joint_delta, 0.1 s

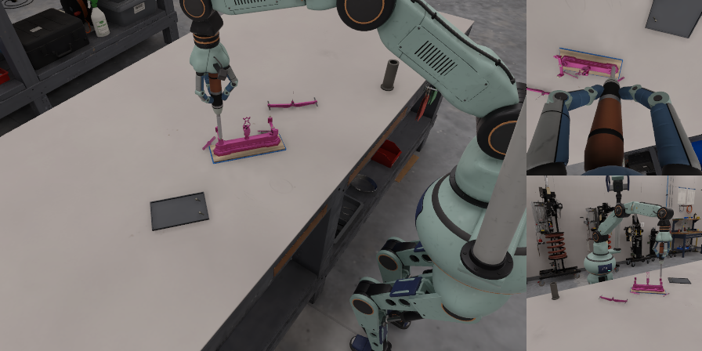R joints -17 43 53 -4 75 -14, 608 180 234, 1 -2 -100, 84 54 -1, 22, tips 0 -25 145, 15 7 144, -14 6 144. Torso joints 253. Base. Camera -13 787 836, 42 -55 -73, -80 -60 -1

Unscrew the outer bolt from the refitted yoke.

R502506486502513745485t499530483i481484485m523477479
